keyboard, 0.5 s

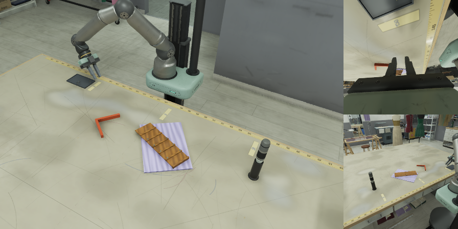R -388 936 1427, 47 77 -42, 67 -1 74, 22. Base. Camera 1030, 3 65 76, 100 -5 0

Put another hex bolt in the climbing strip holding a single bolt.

> a43 f2 w50 k6 e18 l5
